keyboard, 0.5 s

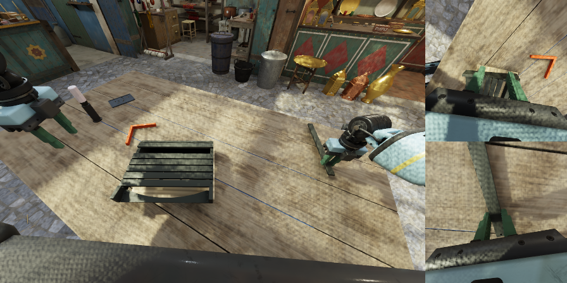R 486 508 327, 0 100 0, 99 0 -17, 23. L -415 290 271, 0 100 0, 1 0 100, 46. Base. Head 4 49. Camera 547, 0 75 66, 100 0 0

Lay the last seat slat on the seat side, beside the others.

R> a39 r13 s71 x23
